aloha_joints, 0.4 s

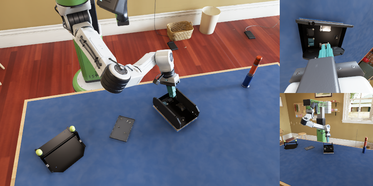R joints -15 83 -119 123 47 -80 18, 545 430 887, 31 19 -93, 68 63 36, 5. Torso joints 462. Base. Camera 1301 102 1819, -65 13 -75, 19 98 0
[-0.267, 1.442, -2.075, 2.151, 0.815, -1.398, 0.307, 0.05, 0.462, 0.000, 0.000, 0.000]

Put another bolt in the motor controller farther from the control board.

[-0.326, 1.309, -2.180, 1.973, 0.613, -1.289, 0.309, 0.00, 0.462, 0.000, 0.000, 0.000]
